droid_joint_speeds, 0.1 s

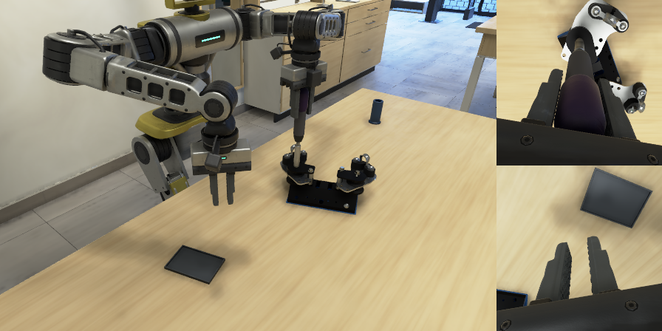R joints 113 58 -121 93 -79 78 71, 468 -340 180, 0 0 -100, -65 -76 0, 18. L joints 95 11 -82 85 -86 99 -119, 437 -12 256, 0 0 -100, 24 97 0, 35. Torso joints 394. Base. Camera 919 -796 638, -55 66 -51, 77 64 0

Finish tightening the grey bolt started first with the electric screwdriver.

[-0.01, 0.00, 0.00, -0.01, 0.00, 0.00, -0.01, 0.83, -0.01, -0.01, -0.01, -0.01, -0.01, -0.01, 0.01, 0.78, 0.000, 0.000, 0.000, 0.00]
